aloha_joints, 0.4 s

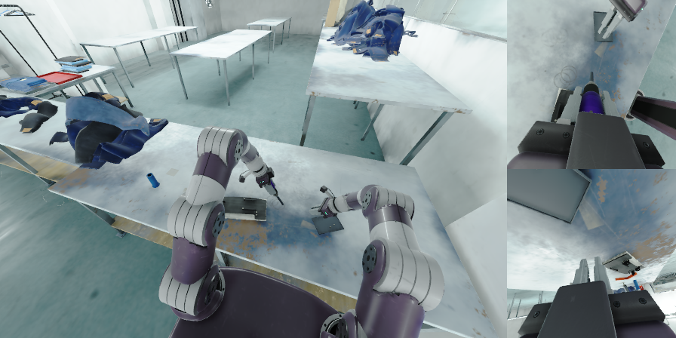R joints 7 50 34 64 55 41 58, 551 -128 122, 15 52 -84, -94 35 4, 14. L joints 1 35 13 92 43 43 -106, 515 92 265, 9 -46 -88, -96 -29 5, 37. Torso joints 776. Base. Camera 21 24 894, 67 22 -71, 31 -95 0
[0.016, 0.605, 0.235, 1.607, 0.750, 0.746, -1.855, 0.39, 0.120, 0.880, 0.586, 1.115, 0.968, 0.708, 1.012, 0.14, 0.776, 0.000, 0.000, 0.000]

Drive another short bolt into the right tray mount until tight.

[0.150, 0.600, 0.245, 1.633, 0.498, 0.706, -1.804, 0.00, 0.141, 1.098, 0.336, 1.087, 0.486, 0.629, 1.915, 0.14, 0.776, 0.000, 0.000, 0.000]
